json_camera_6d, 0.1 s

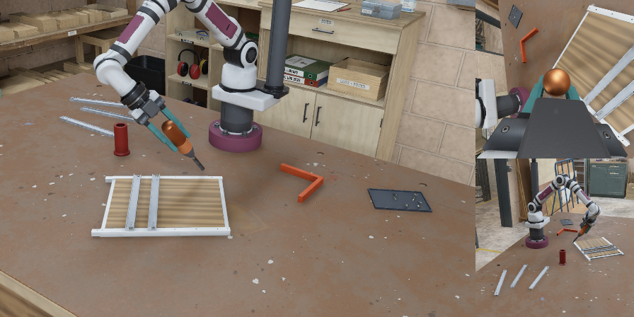R -146 -45 1263, 63 66 41, -65 73 -19, 37. Camera 690, 6 -89 -46
{"arm": {"position": [-0.146, -0.045, 1.263], "rotation": [0.424, 0.149, -0.893, -0.654, 0.733, -0.188], "gripper": 0.037}}

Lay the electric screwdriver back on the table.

{"arm": {"position": [-0.107, -0.045, 1.286], "rotation": [0.299, 0.287, -0.910, -0.689, 0.725, 0.002], "gripper": 0.000}}
